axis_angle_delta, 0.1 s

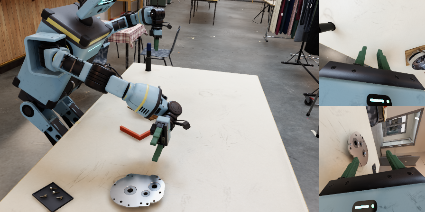R 618 -553 871, -12 -95 -29, -3 -28 96, 80. L 428 380 997, 0 0 -100, 34 -94 0, 32. Base. Camera 761 -1359 1446, -15 89 -44, 98 19 5

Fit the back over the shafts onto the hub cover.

right position: 0.0 -0.2 -0.4; rotation: 0.46 0.42 0.78 0.3
left position: 0.0 0.0 0.0; rotation: 0.12 0.12 -0.99 0.1
